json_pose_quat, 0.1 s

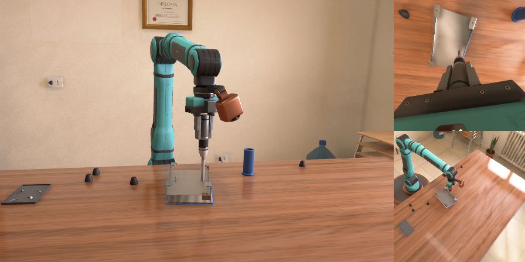R 634 -184 194, 0 -1 -100, 12 99 -1, 30. Base. Camera 1427 -802 418, -78 58 -21, 59 80 2
{"arm": {"position": [0.634, -0.184, 0.194], "rotation": [0.000, -0.061, -0.998, 0.003], "gripper": 0.030}, "base": [0.000, 0.000, 0.000]}

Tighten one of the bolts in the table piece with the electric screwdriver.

{"arm": {"position": [0.634, -0.183, 0.195], "rotation": [0.001, -0.061, -0.998, 0.003], "gripper": 0.000}}
